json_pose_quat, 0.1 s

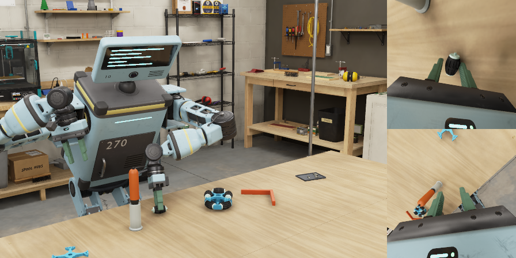R 392 -337 272, 16 15 -97, -67 -71 -22, 39. L 395 -29 24, 36 -13 -92, -87 32 -38, 40. Base. Camera 1826 -922 707, -78 58 -22, 60 80 -1
{"right": {"position": [0.392, -0.337, 0.272], "rotation": [0.103, -0.923, 0.367, -0.048], "gripper": 0.039}, "left": {"position": [0.395, -0.029, 0.024], "rotation": [0.113, -0.560, 0.805, -0.160], "gripper": 0.040}, "base": [0.000, 0.000, 0.000]}

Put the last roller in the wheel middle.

{"right": {"rotation": [0.103, -0.923, 0.367, -0.049]}, "left": {"position": [0.395, -0.029, 0.025], "rotation": [0.069, -0.566, 0.816, -0.095]}}
